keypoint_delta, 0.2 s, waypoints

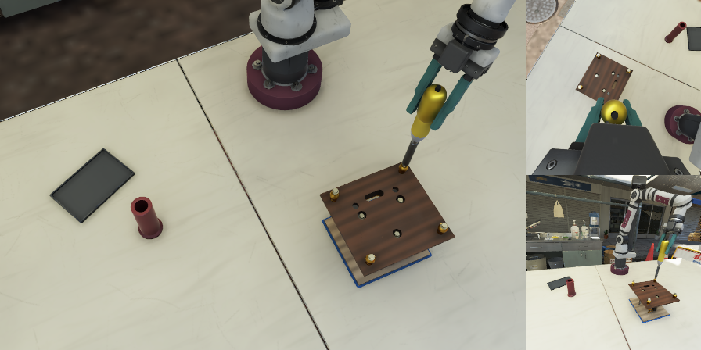R 254 707 510, -28 92 -28, -72 0 70, 34. Camera 1005, 0 87 49, 100 0 0

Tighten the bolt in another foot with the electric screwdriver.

R500504500475500524524500476
